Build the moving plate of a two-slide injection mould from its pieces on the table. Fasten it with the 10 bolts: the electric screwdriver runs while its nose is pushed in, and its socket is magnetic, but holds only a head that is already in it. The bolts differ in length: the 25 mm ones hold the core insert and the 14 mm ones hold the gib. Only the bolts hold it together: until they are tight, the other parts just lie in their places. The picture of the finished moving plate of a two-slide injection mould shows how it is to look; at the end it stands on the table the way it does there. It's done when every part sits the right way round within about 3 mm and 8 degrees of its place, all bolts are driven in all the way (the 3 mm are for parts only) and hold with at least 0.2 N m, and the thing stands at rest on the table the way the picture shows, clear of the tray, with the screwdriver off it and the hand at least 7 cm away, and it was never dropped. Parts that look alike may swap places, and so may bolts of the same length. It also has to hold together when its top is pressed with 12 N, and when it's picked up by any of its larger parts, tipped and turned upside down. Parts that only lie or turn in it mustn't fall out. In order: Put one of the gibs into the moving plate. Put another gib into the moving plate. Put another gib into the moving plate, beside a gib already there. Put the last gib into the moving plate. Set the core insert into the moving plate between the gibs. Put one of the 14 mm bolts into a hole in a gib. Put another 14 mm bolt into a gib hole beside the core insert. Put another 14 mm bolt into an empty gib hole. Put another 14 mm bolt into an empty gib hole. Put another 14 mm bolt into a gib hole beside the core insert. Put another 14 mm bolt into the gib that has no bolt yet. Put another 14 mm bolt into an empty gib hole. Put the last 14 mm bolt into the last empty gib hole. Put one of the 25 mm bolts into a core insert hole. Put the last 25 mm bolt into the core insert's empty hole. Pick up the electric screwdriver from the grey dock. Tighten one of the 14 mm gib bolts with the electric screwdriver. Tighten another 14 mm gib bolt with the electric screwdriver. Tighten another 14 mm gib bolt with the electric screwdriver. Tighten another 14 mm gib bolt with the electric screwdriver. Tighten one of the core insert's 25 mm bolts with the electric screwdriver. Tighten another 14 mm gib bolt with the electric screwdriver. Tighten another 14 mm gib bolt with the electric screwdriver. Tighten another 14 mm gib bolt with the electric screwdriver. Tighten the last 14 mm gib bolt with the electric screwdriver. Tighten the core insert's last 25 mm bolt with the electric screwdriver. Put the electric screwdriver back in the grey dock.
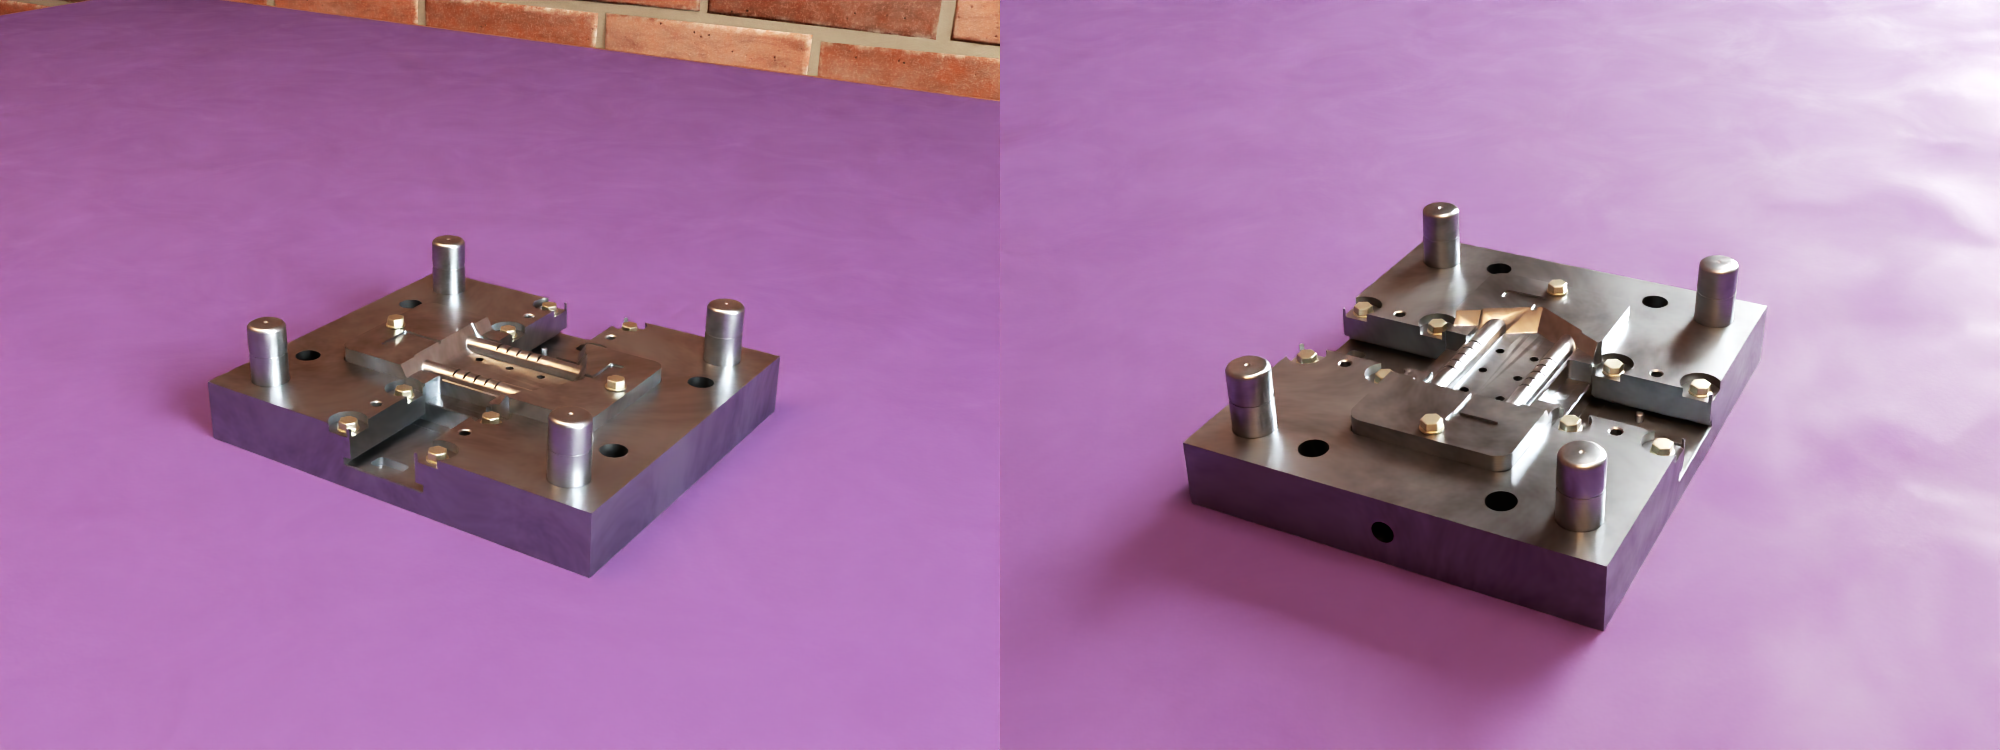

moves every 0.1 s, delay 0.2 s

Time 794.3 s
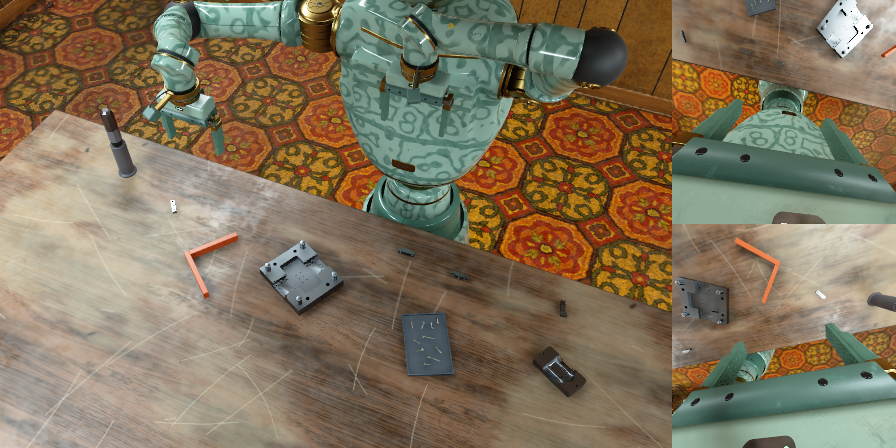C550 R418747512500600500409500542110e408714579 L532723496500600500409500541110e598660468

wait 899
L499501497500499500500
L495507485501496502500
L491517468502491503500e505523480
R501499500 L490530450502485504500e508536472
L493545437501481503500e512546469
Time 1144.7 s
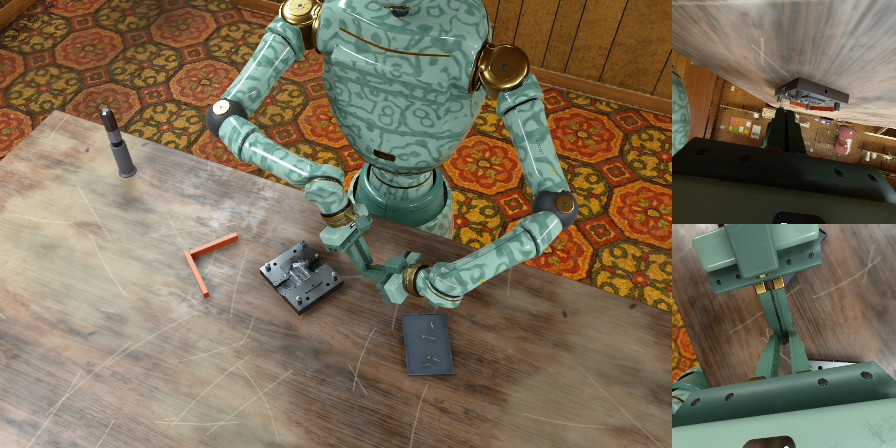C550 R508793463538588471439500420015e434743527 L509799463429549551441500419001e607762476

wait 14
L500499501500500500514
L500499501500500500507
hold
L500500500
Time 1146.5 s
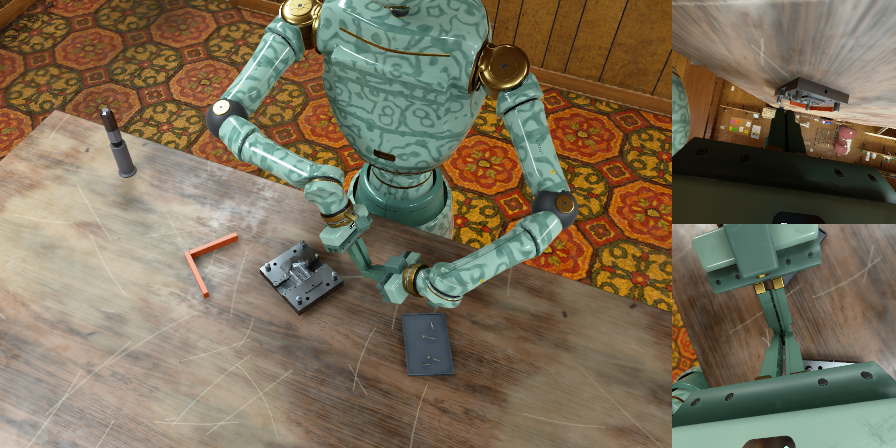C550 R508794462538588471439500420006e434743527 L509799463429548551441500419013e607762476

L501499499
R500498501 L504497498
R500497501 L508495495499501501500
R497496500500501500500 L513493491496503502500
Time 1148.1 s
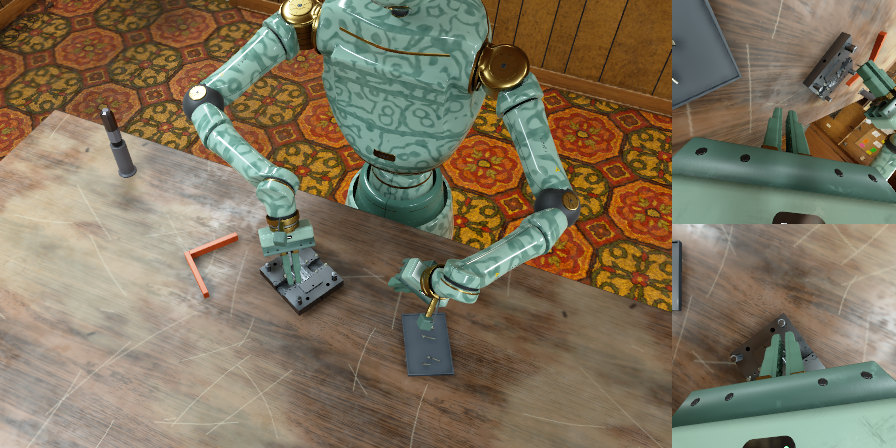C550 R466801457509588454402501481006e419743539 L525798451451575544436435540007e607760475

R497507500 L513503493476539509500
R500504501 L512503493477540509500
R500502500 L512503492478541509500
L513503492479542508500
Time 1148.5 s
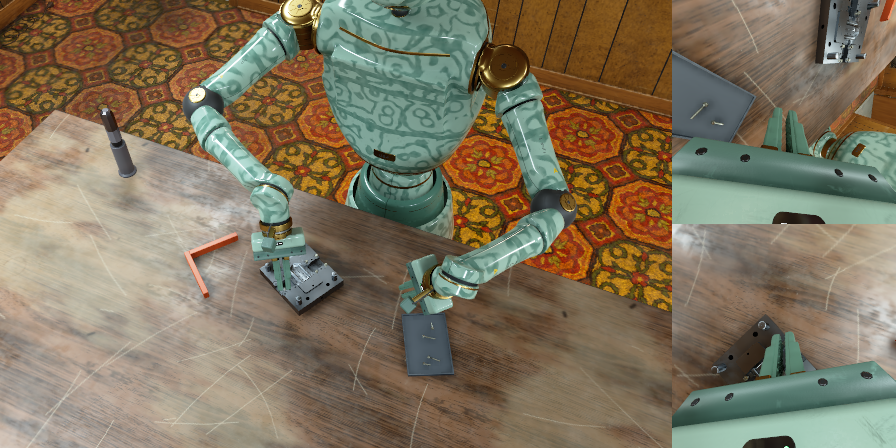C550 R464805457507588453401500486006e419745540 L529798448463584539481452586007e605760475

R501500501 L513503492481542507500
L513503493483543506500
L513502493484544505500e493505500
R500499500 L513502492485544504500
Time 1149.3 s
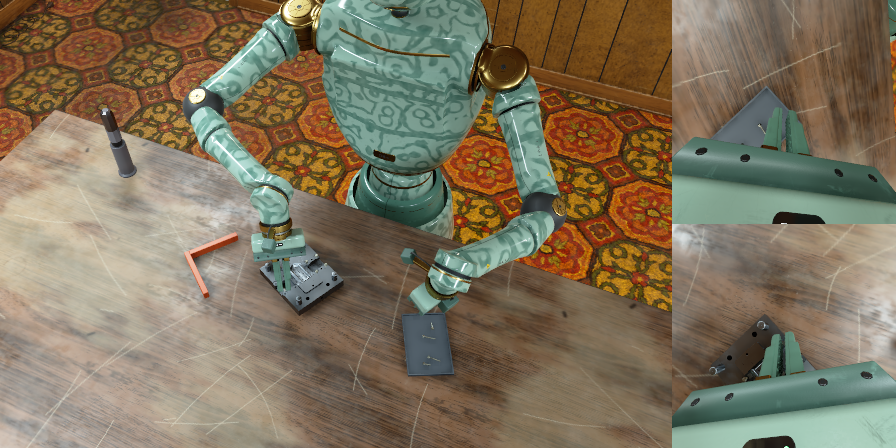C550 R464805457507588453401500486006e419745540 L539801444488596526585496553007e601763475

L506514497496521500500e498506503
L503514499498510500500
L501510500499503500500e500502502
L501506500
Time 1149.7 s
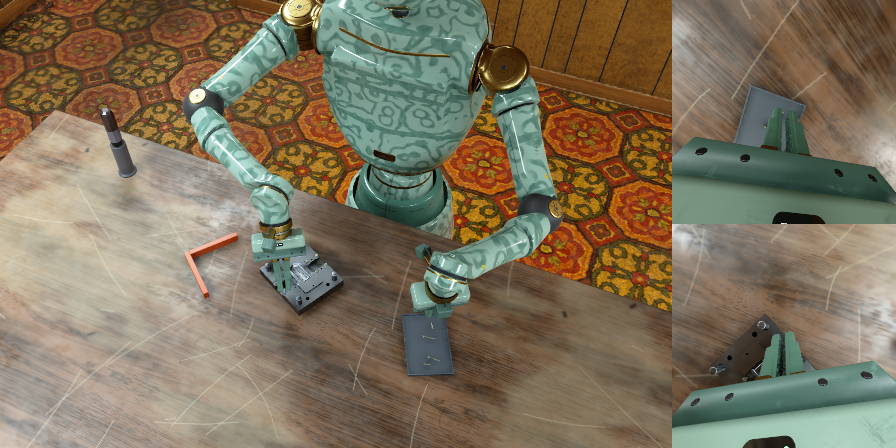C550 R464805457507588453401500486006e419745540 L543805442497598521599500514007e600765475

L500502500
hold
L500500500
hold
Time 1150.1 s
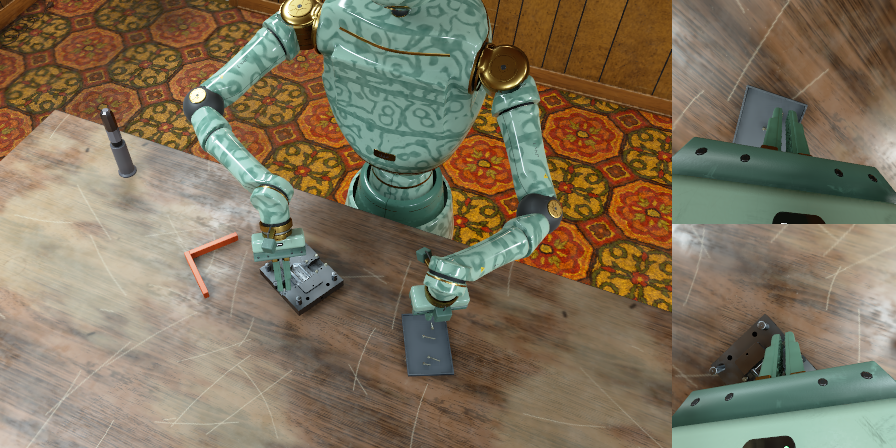C550 R464805457507588453401500486006e419745540 L543808442497598521599500513007e600765476

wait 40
L500500501
R500500501 L500502501500501500500
R500501501 L500504500500502500500
R500503500 L500507500500503500500
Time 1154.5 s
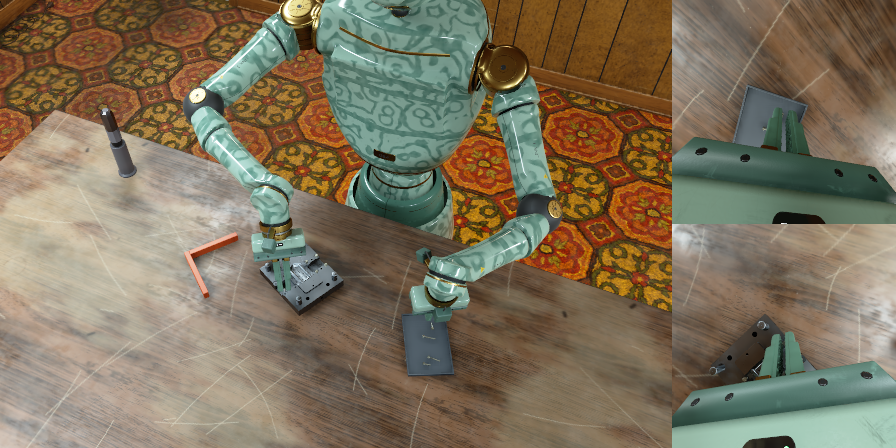C550 R464805457507588453401500486006e419745540 L543808442497598521599500513007e600766476

R500505500 L500510500500504500500
R500505500 L501510500
R500504501 L501508500500501501500
L500504500
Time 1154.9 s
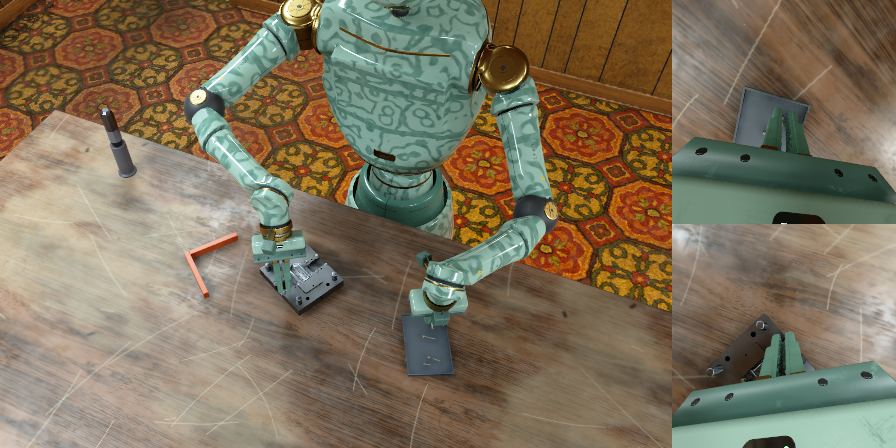C550 R464807457507588453401501486006e419746540 L543812442498598521600500509007e598767477

R500501501 L500502501
L500501501
hold
R501500500 L500500500
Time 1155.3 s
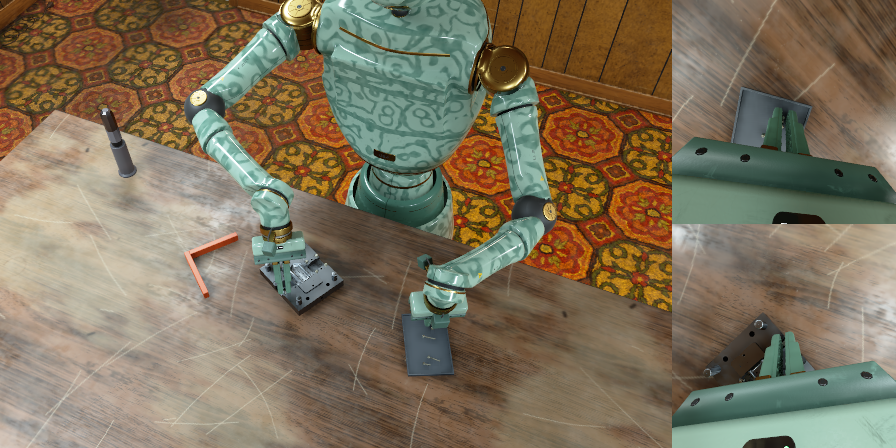C550 R464808457507588453401501486006e419747541 L543814442497598521600501508007e598769478

L500500500500500500493
R500500500
hold
hold
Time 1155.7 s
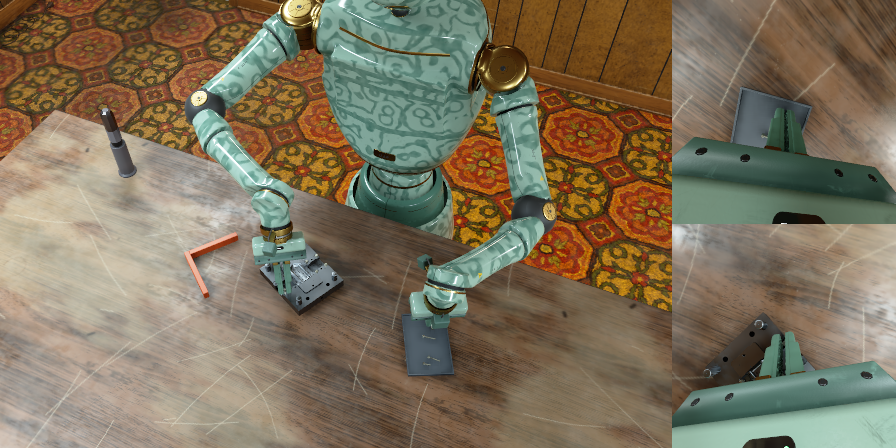C550 R464808457507588453401500486006e420747540 L544814442497598521600501509002e598769478

R500500501
hold
R500500500
R500500500
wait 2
R500500501
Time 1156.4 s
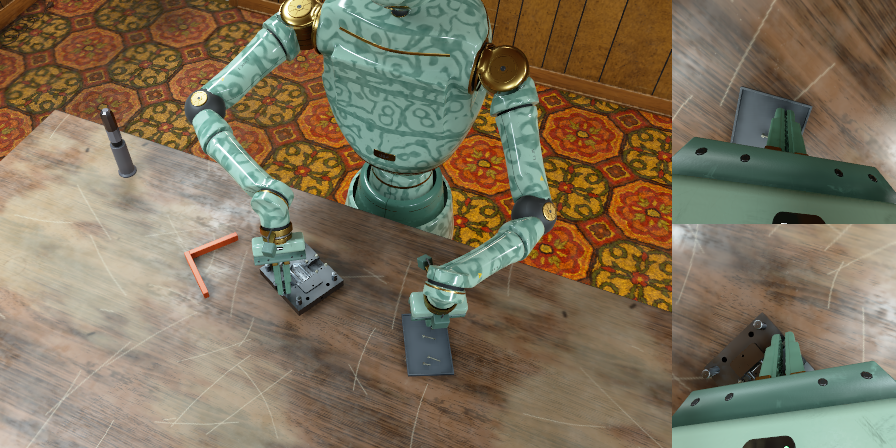C550 R464808457507588453401500486006e420747540 L543814442498598521600501508001e598769478

hold
R500501500
hold
hold
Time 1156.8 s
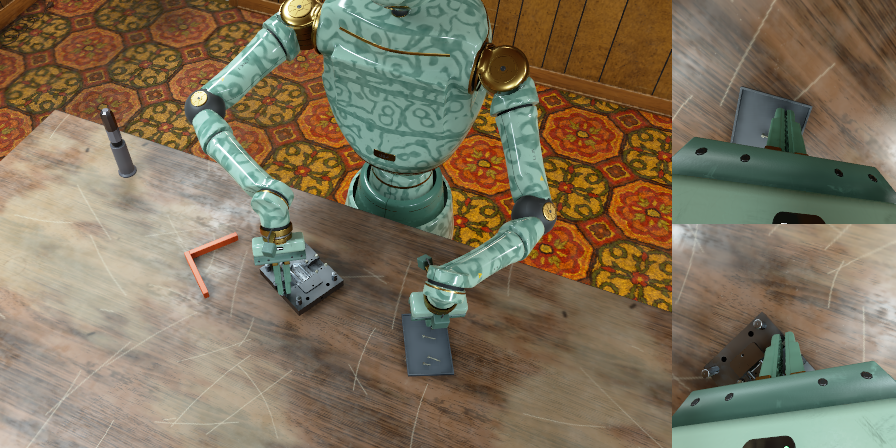C550 R463808457507588453401500486006e420747541 L543814442498598521600501509001e598769478

hold
hold
hold
hold
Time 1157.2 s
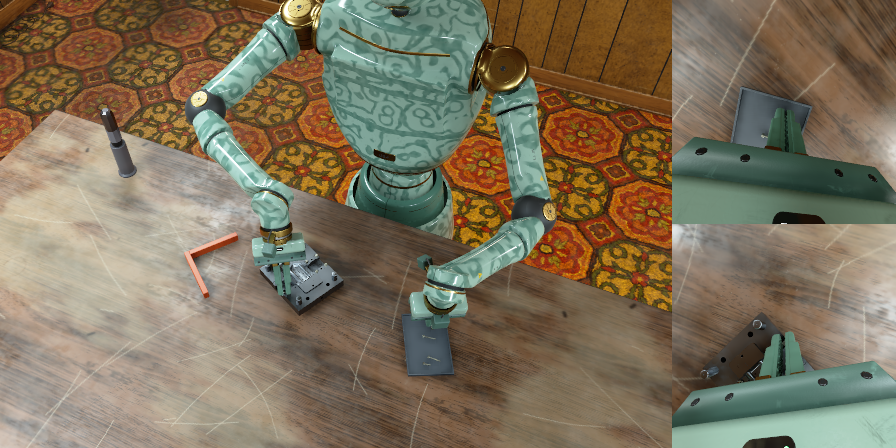C550 R463809457507588453401500486006e420747541 L543814442498598521600501508001e598769478

hold
hold
hold
hold
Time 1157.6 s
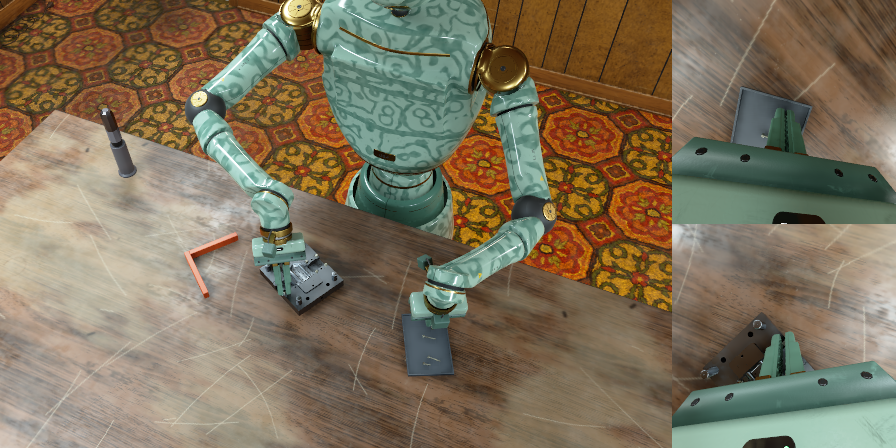C550 R463809457507588453401500486006e420747540 L543814442498598521600501508001e598769478

L500497501
R501501501 L500494501
L501485500
R500502500 L501476500500499500500
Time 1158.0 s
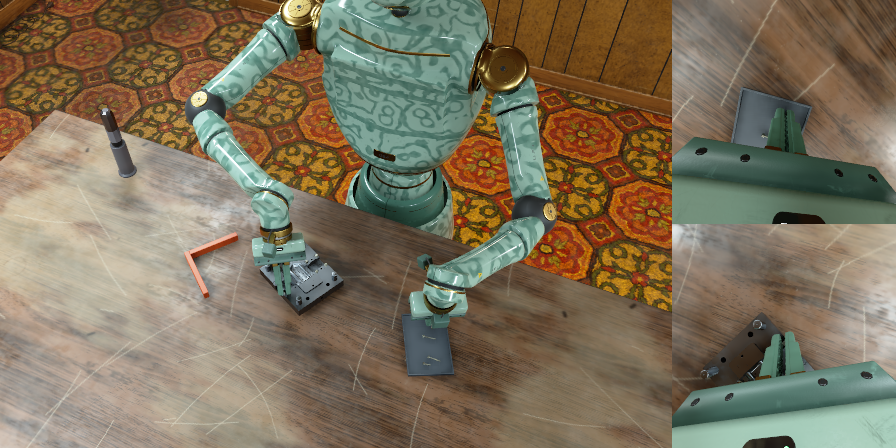C550 R463809456507588453401501486006e420747541 L543813442497598521600501508001e598769478

R500501500 L499473502501491500500
R500500501500500500514 L496476504502482501500
R500499501500500500505 L493485506504470501500
L491493508506461501500
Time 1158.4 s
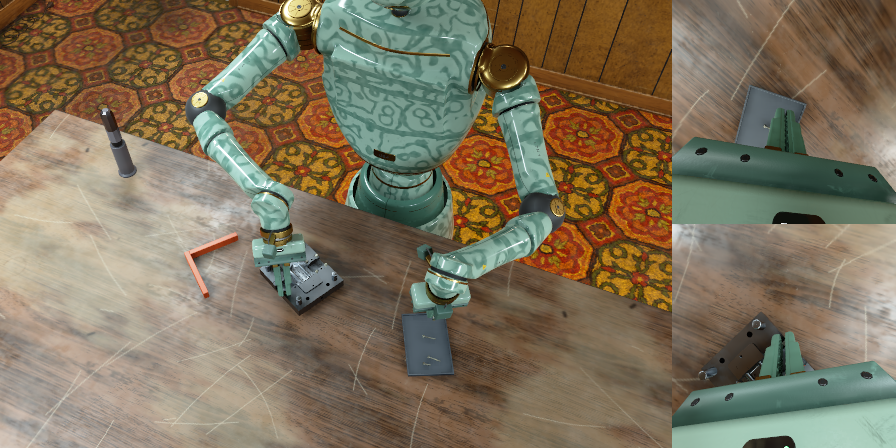C550 R464810456507588453401501486011e420748540 L543804442496598521598501517001e601764475

L490498509507457502500e511503504
L490498508509457502500
R501497500 L490498509511457501500
R501494500 L490498509513457501500
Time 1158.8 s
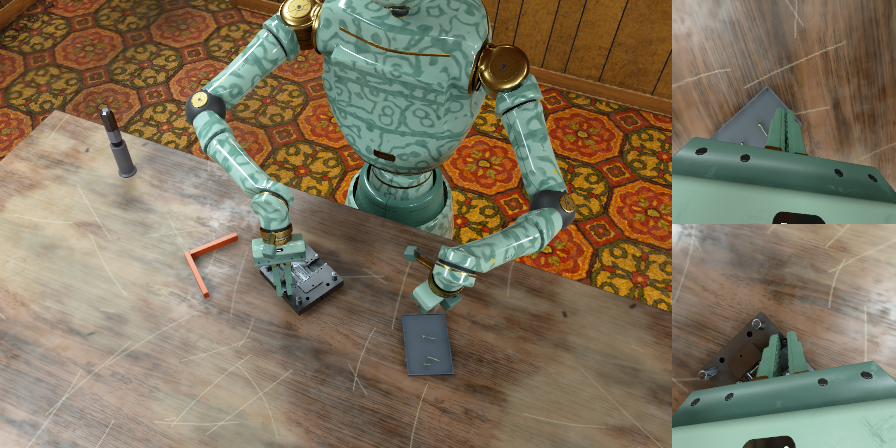C550 R463810457507588453401501486011e420748541 L538801445481595523574499567001e606762475

R501486501500499500500 L489499509515457501500
R503478501501498501504e497484497 L489499508517458501500
R511474502502492502500 L490499508518459501500
R521476504503484502500 L491498508519459501500e511505508
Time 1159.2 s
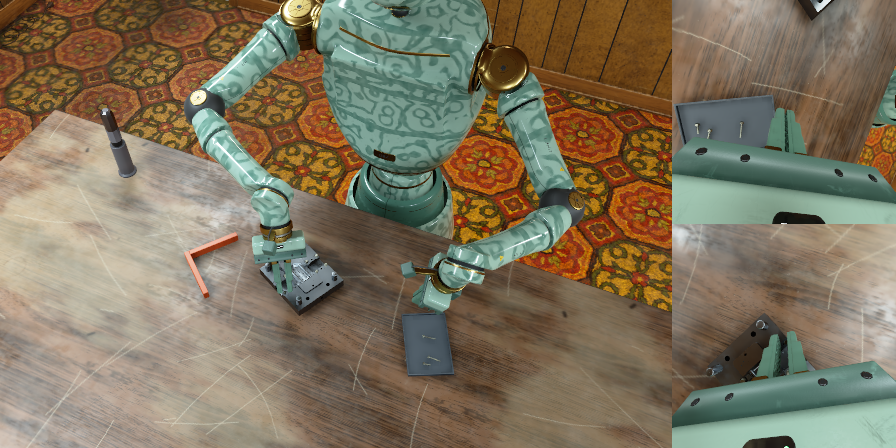C550 R464806457508588453401500485011e419746540 L534801447465590524520482596001e611762477

R531481505504476503500 L490498508522460501500
R538486506505470503500 L490498508523462501500
R540490507505467502500 L491498508525463500500
R540490508503467501500 L490497508527463500500
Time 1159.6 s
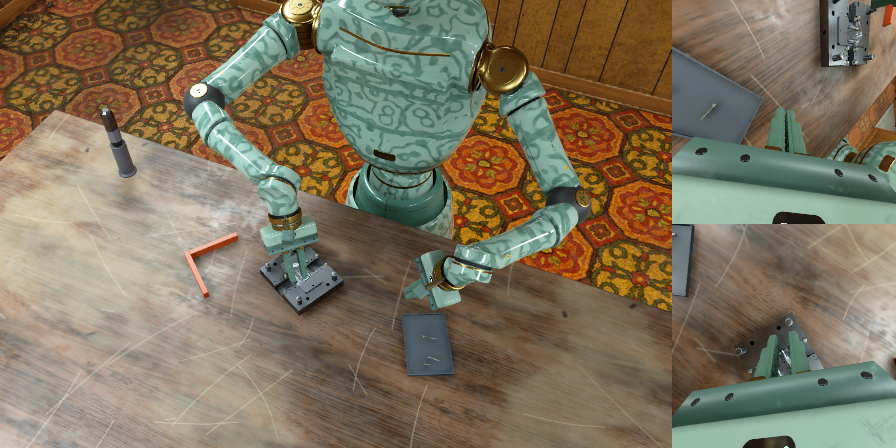C550 R474796458516591461409498459015e421740537 L530800449449582524465454582001e615764481

R541489508502467500500 L490497508528464501500
R541489508501467499500 L490497508529466501500
R540489508500468498500 L491497508530467501500
R537490508500470497500 L491498508532468500500
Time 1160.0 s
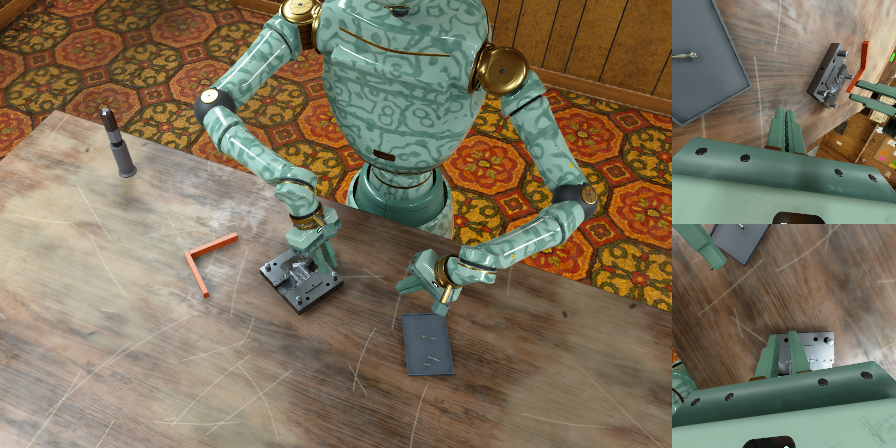C550 R491792461530592476439499421015e428739530 L527800452435572524434431531001e620764483

R528492506499477497500 L490497508533470501500
R519495503499484498500 L490497508535471501500
R509497502499492499500 L491497508536473501500
L492497508537474501500
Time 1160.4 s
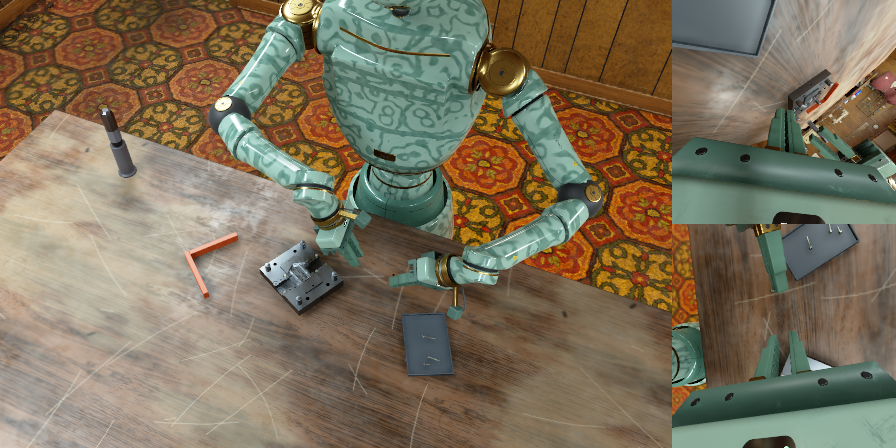C550 R505789463540591489473500404015e436740525 L523800455424560523436431466001e623765486

L491497508537476501500
L491497509538477502500
R500500500 L489497508535480502500
L487497507530485502500
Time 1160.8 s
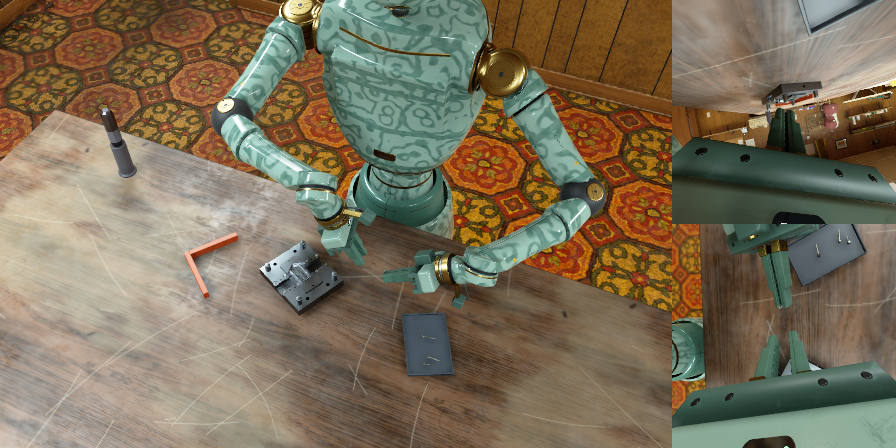C550 R506788463541591490478500403015e438740524 L520800459414546522460465416001e625766488

L483498507520491501500
L481499507510495500500
L484499505503498500500
L489500504
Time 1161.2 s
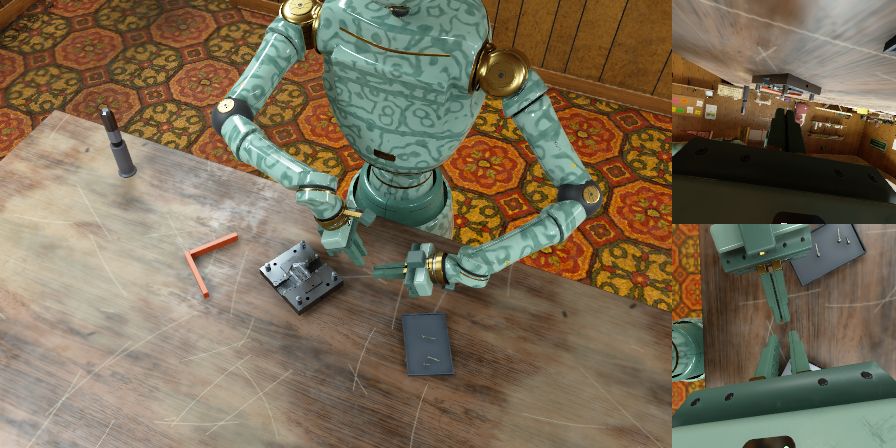C550 R506788463541591490477500403015e438740524 L513799463409536520478499402001e625768489

L494499502
hold
L500499500
hold
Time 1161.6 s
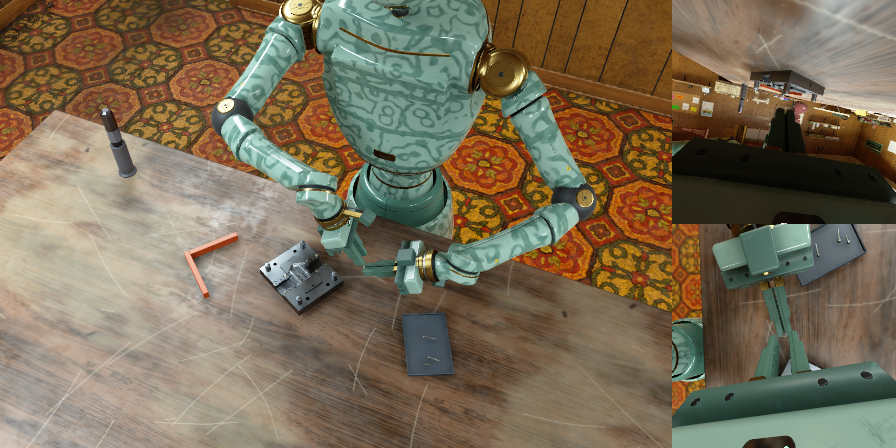C550 R506788463541591490477500403015e438740524 L509799464409536520479500402001e622769488

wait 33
R501501500
R503504500
R505507500
R505509500
R504508499
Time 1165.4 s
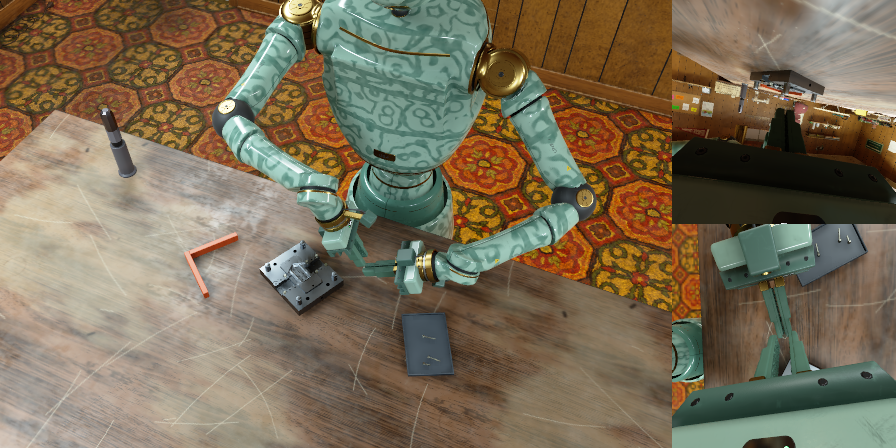C550 R507790463541591490477500403015e438741524 L509799464409536520479500402001e621769488

R504507499
R503504500
R501502500
R500501500
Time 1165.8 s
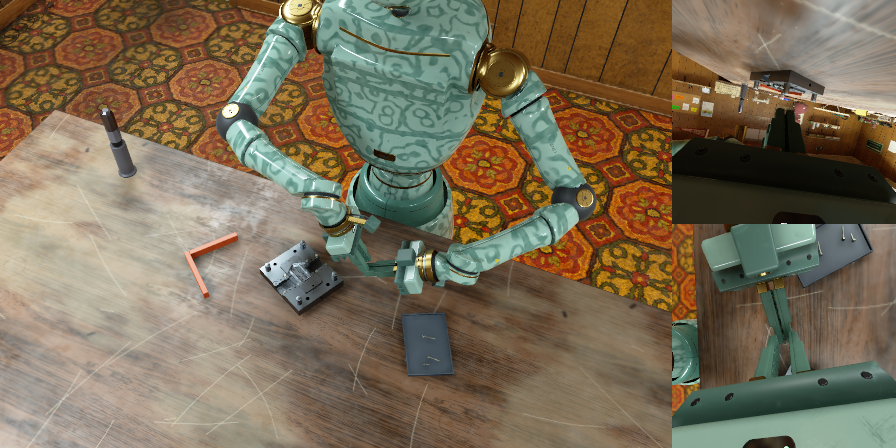C550 R509793463541591490477500403015e440743524 L509799464409536520479500402001e621769488

hold
hold
R500499501500500500485
hold
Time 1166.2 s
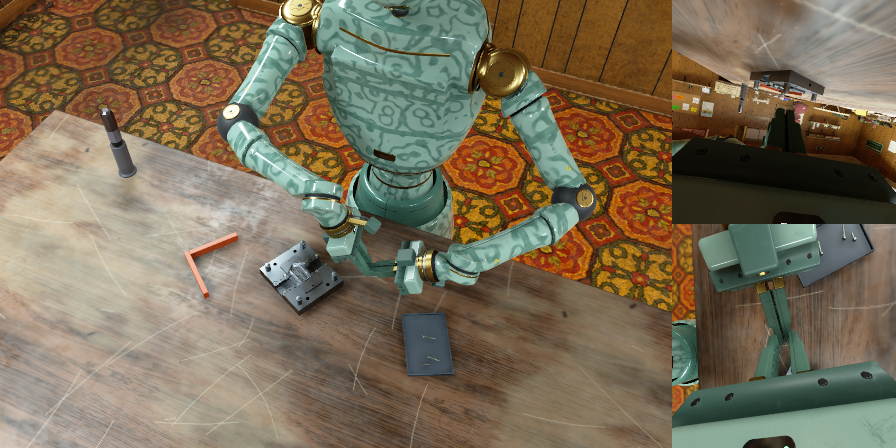C550 R509794462541591490477500403015e440743524 L509799464409536520479500402001e621769488

hold
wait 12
L500500501500500500514
L500500501500500500507
hold
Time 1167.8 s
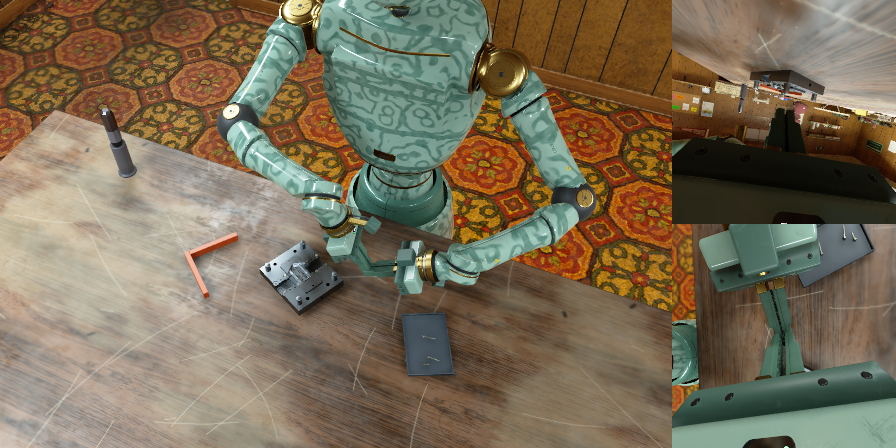C550 R509794463541591490477500403006e440743524 L509799464409536520479500402004e621769488

hold
hold
L502498500
R500498500 L505497499
R498496501500501500500 L511496496499500499500
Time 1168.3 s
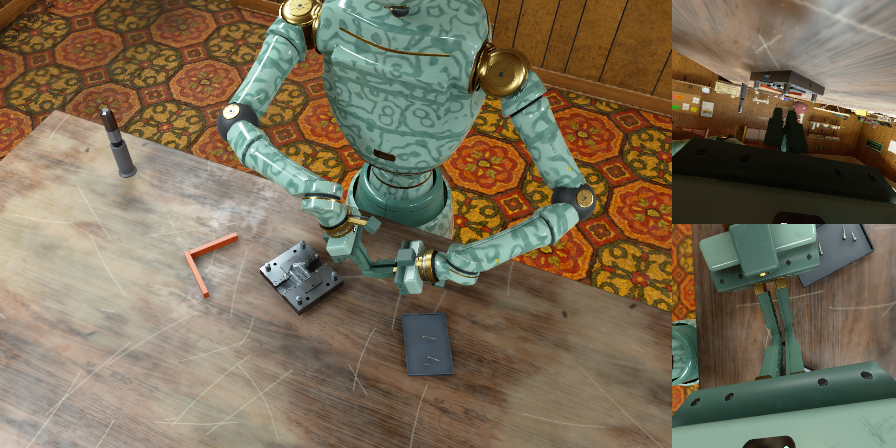C550 R509794463541591490477500403006e440743524 L509799464409536520479500402007e621770488

R494495501500503500500 L517495492499500496500
R482498501501509501500 L521497485497500489500
R468502501501517502500 L522501476495501481500
R456506501501524502500 L522505466493501473500
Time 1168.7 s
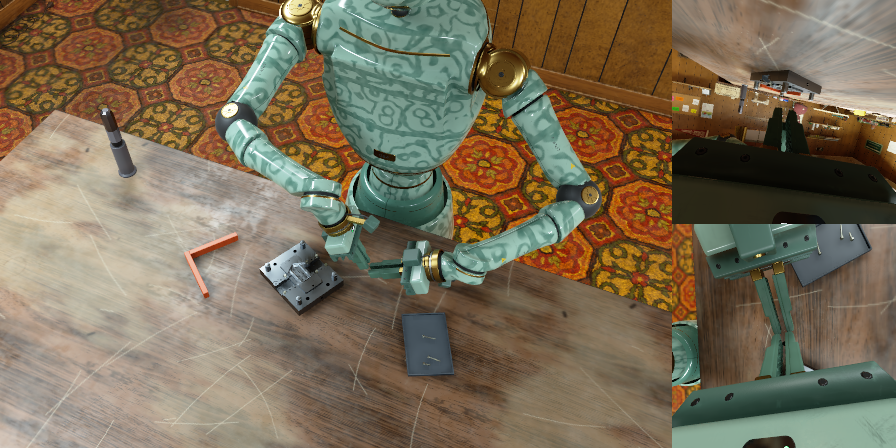C550 R507792463541591489474500403006e437742525 L515797462410540519479500402007e625764487

R449507501501527502500 L523508459492500466500
R447508500501528502500 L524509455491500463500
R447508500500528501500 L525508454490501462500
R447508500499528500500 L526506454490501462500
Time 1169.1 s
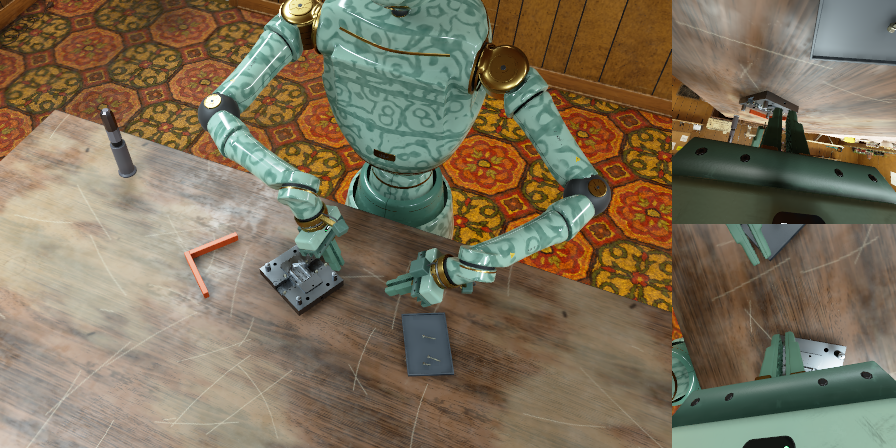C550 R491794463533592479447500416006e428741531 L523799449429569516478500402007e622755479

R447509501498528499500 L527505453490501462500
R454511501498524499500 L526504455491501463500
R466515501498517499500 L525505458491501464500
R481515501499510500500 L520508466492501471500
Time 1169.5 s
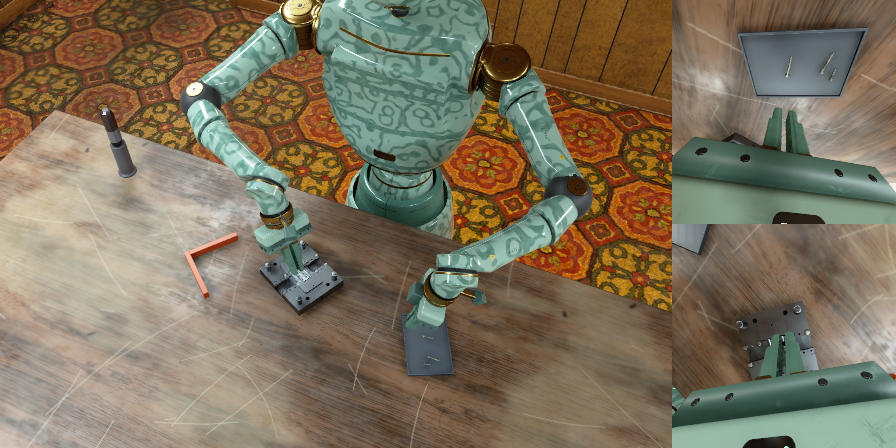C550 R468798463522592467417500444006e417742541 L535802429475597506476499403007e606744469

R493512500 L513513477494501480500
R499507500500501500500 L508514488497500488500
R500503500 L503511496
L500508500499501498500
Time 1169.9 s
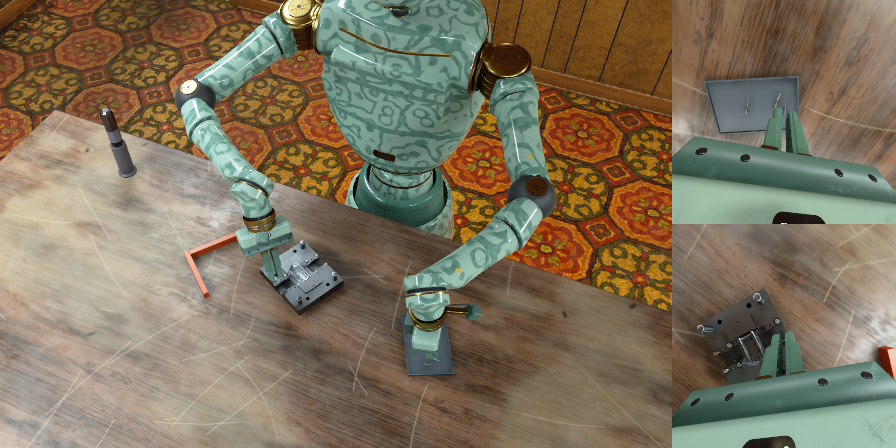C550 R458804463517591462409500459006e414744546 L544804415516599496475500403007e587741465

L500505501
hold
L500501501
hold
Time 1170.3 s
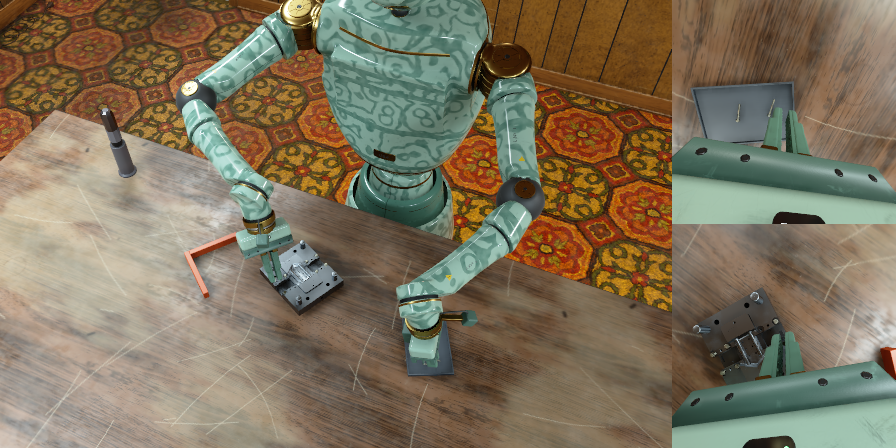C550 R458805463517591462409500459006e414745546 L545808414521598495475500403007e584742465

hold
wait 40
R500500501 L500502501500501501500
R500502500 L500505501500502501500
R500504500 L501508501500503500500
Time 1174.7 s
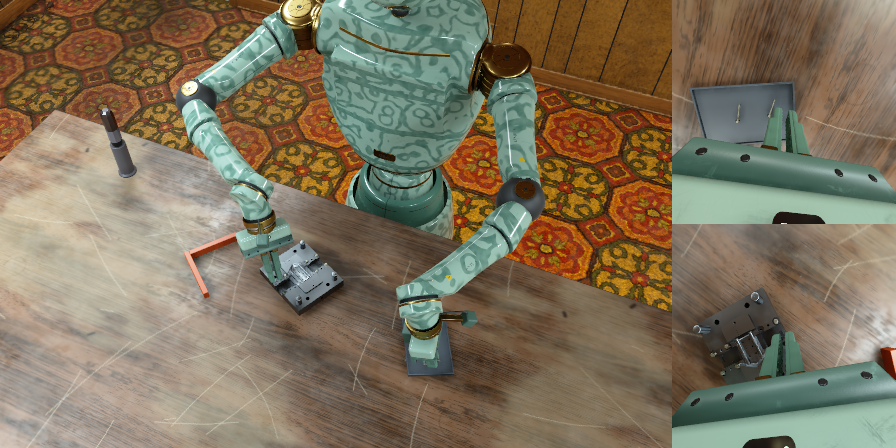C550 R458805463517591462409500459006e414745546 L545808414521598495475500403007e584743465

R501505500 L500510502500504500500
R501504500e500499499 L500509502
R500503500 L500506501
L500504500
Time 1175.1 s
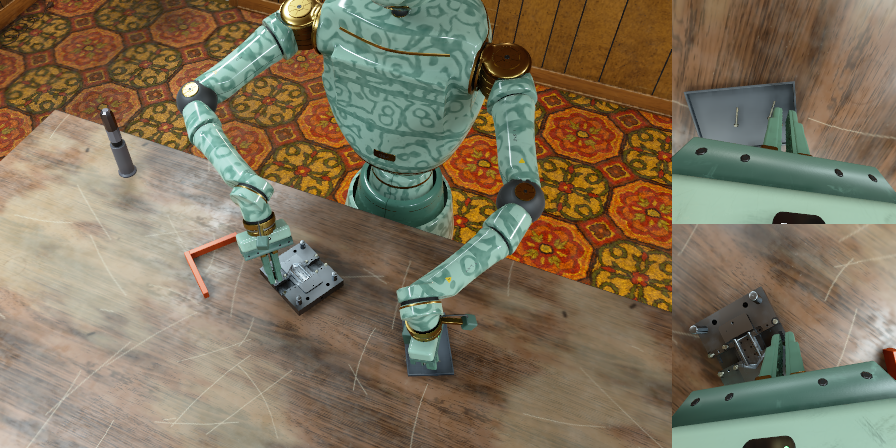C550 R458807463517591462409500459006e415746546 L545812414520598494471500404007e584744466

R500501501
hold
R500501501
hold
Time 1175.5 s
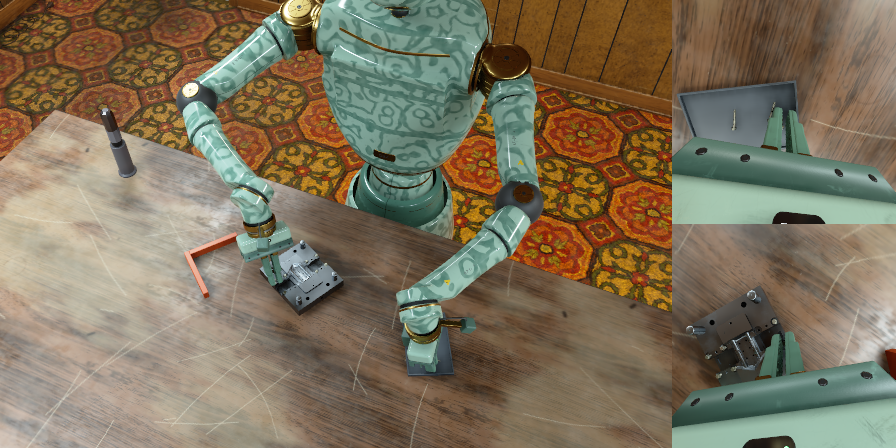C550 R458808463517591462409500459006e414746546 L545814414520598494470500404007e584746466

hold
hold
R501500501
hold
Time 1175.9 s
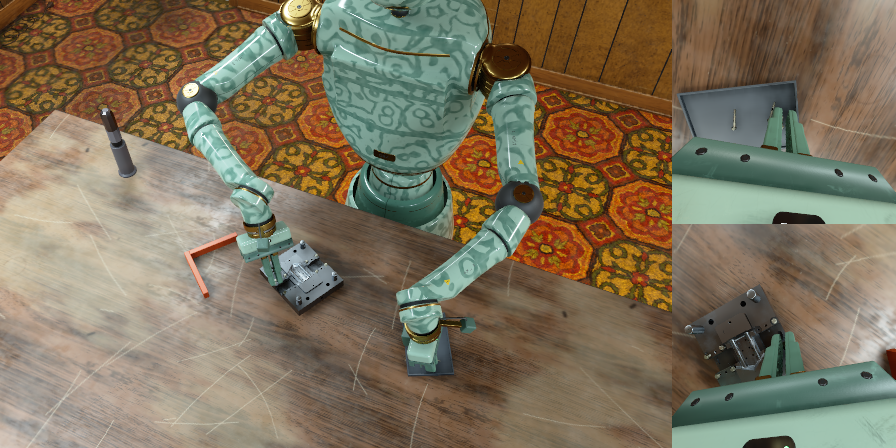C550 R458808463517591462409500459006e414746546 L545814414520598494470500404007e584746466

hold
R500500500
hold
hold
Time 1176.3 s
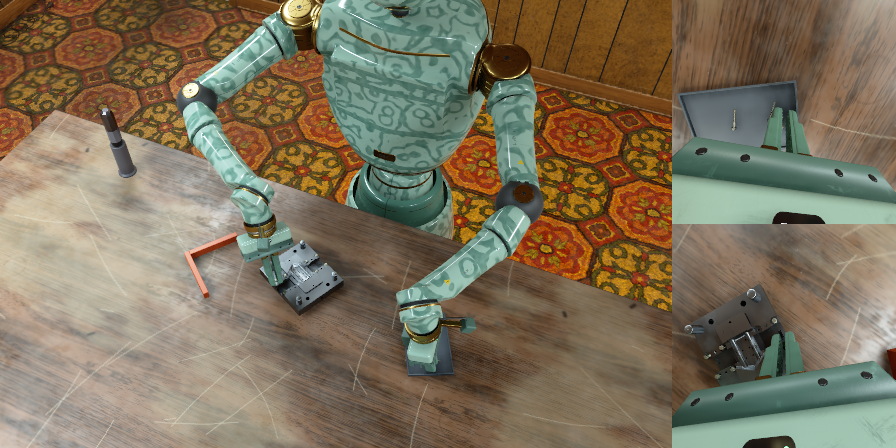C550 R458808463517591462409500459006e415746546 L545814414520598494470500404007e584746466

hold
hold
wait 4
L500500501500500500493
hold
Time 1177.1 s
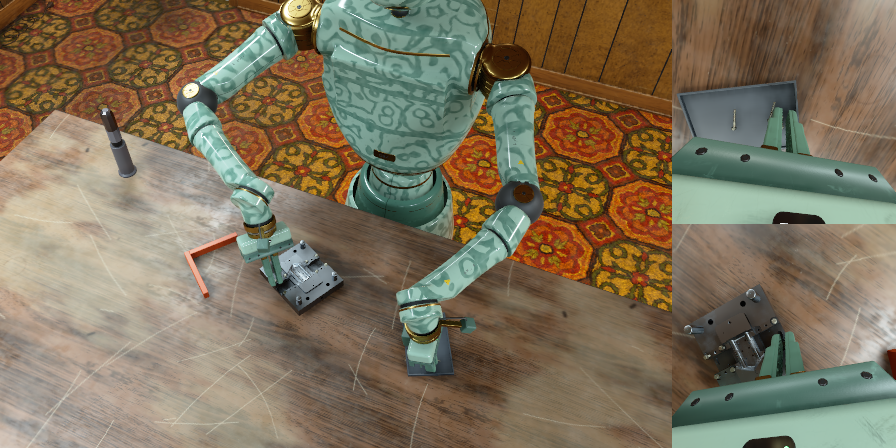C550 R458809463517591462409500459006e415746546 L545814414520598494470500404007e584746466

hold
hold
hold
hold
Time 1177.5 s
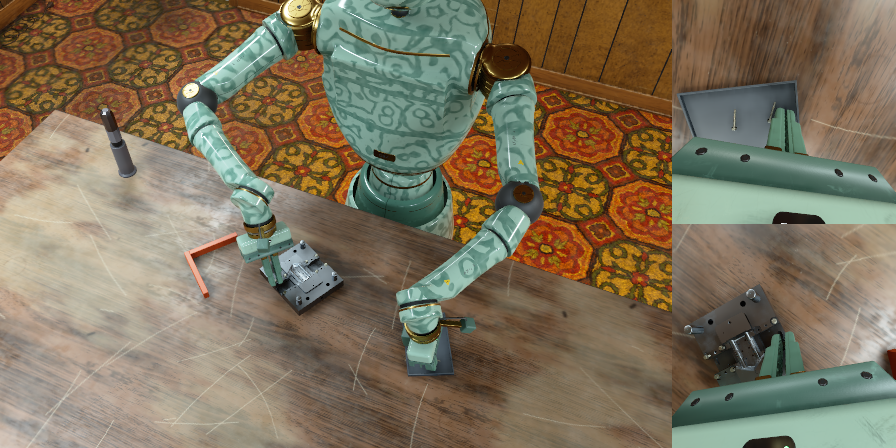C550 R458809463517591462409500459006e415746546 L545814414520598494470500404001e584746466

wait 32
R500500501 L501498500
R500501501 L501495500
L500488500
R501501500 L499479501501500501500
R501501500 L496474507504501505500
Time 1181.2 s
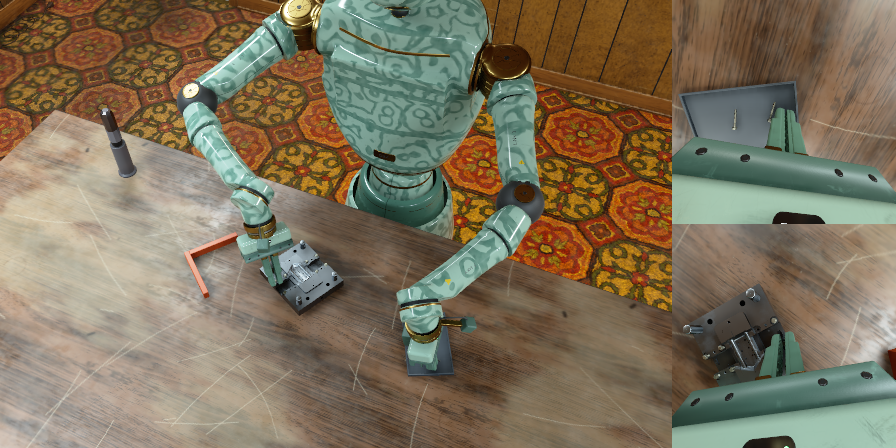C550 R458809463517591462409500459006e415746546 L545813414520598494470500404001e584745466

L490475518509503512500
R500500501500501500515 L482482530515505520500
R500499501500501500505 L475490541521508529500
L471496548523509536500
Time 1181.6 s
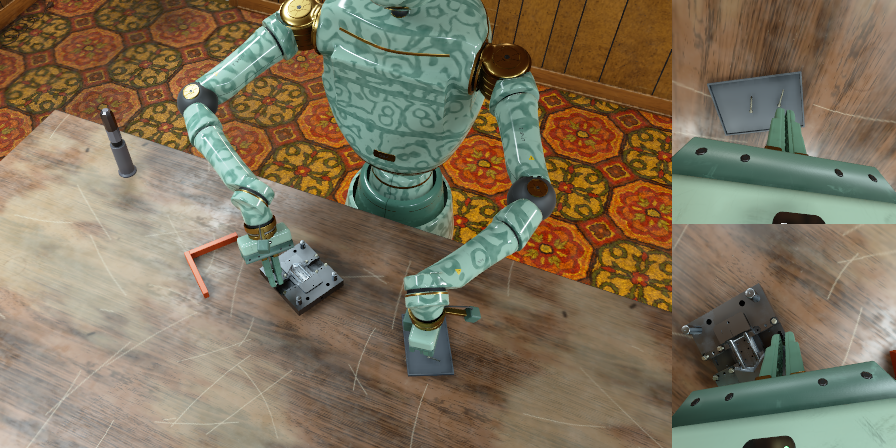C550 R458809463517591462409500459006e415746546 L542803419508600501467504406001e589741465

L470496550524508539500
R500498500 L470494550523507541500
R500496500 L470492550521507542500
R501491501 L472491547519505540500
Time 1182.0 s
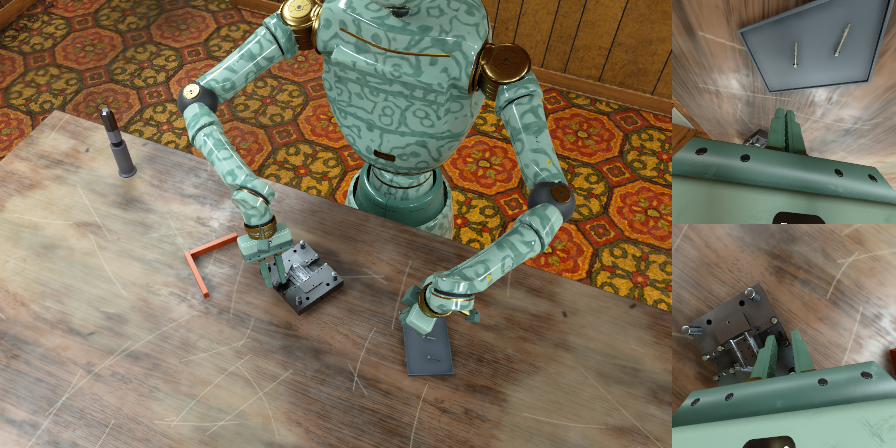C550 R458809463517591462408500460021e415746546 L529802438462586533452512413001e600748468

R502483501500499500500 L473491543516503535500
R507476501500497500504 L475493535512502527500
R516474500500495500500 L477496527507501516500
R528478501500492500500 L482498518503500508500
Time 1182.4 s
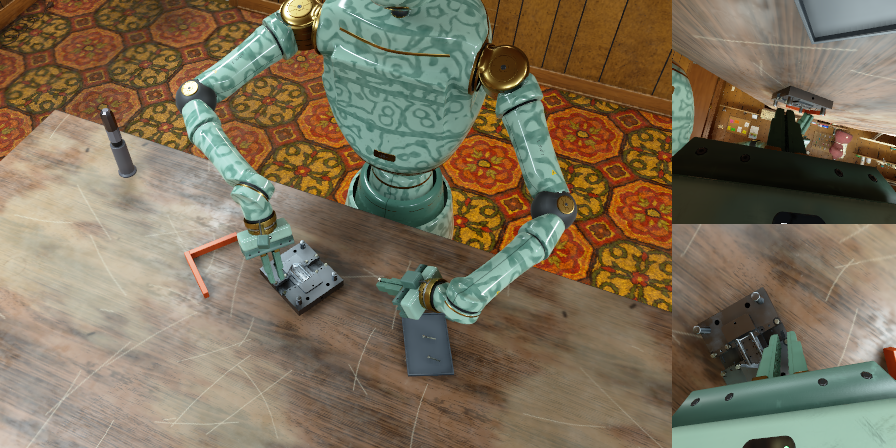C550 R459804463517591462409500459012e414745546 L516799457429545553442503419001e607763476

R539483501500488501500 L487500511
R546487502501486501500 L493500506
R548488501501486500500
R547489501500486499500
